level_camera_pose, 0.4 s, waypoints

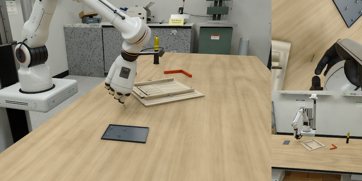R -60 342 935, -18 60 78, -25 73 -63, 0, tips 25 53 155, 26 80 157, 9 62 105, -14 57 94, -30 56 85. Base. Camera 1167, 0 34 94, 100 1 0
R485586484482560578475573437000t500500500i500500500m500500500r500500500l500500500 B500500500

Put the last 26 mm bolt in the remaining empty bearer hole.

R485586485487569571452558434000i500499500
